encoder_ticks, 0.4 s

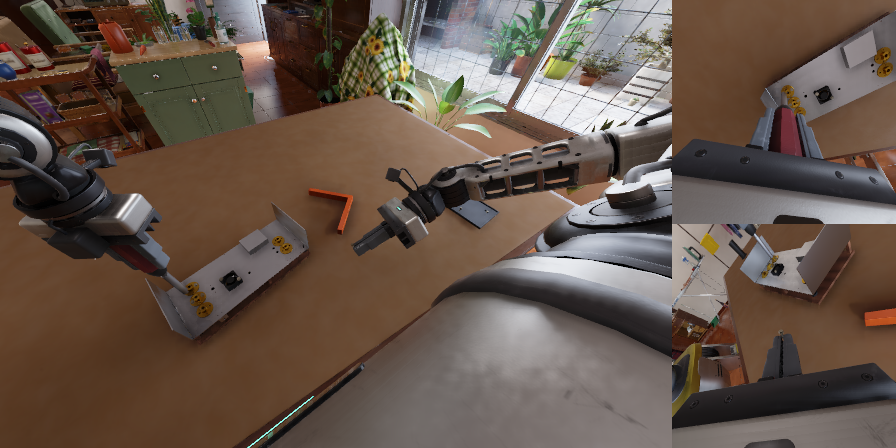R joints 37 93 -76 121 -25 38 -80, 292 -223 79, 16 86 -48, 82 -39 -43, 2. L joints 84 33 -80 105 -93 98 41, 420 106 152, 0 0 -100, -51 -86 0, 28. Torso joints 350. Base. Head -33 50. Camera 104 -42 459, 54 -35 -76, -55 -84 0
2474,3110,1183,3429,1763,2484,1132,2,3003,2428,1142,3244,987,3165,2509,28,350,0,0,2048,1672,2616

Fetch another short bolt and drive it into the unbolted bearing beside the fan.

2439,2952,1187,3449,1867,2381,760,0,2997,2430,1138,3245,981,3158,2506,0,350,0,0,2048,1673,2615
